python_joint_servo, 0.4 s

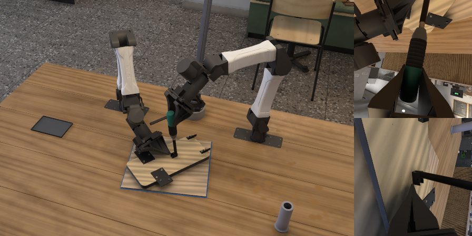R joints 33 2 149 -23 67 73, 303 -15 40, 39 73 -57, 27 50 82, 0. L joints 53 -10 106 33 102 12, 314 8 210, 62 -47 -62, 59 81 -2, 30. Camera 1355 363 1150, -73 -24 -64, -32 95 1
right.servo_j([0.578, 0.036, 2.606, -0.406, 1.162, 1.270])
right.gripper.move(0.000)
left.servo_j([0.925, -0.167, 1.853, 0.573, 1.785, 0.205])
left.gripper.move(0.030)

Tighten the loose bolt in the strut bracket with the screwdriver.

left.servo_j([0.962, -0.311, 2.033, 0.434, 1.838, 0.205])
left.gripper.move(0.020)
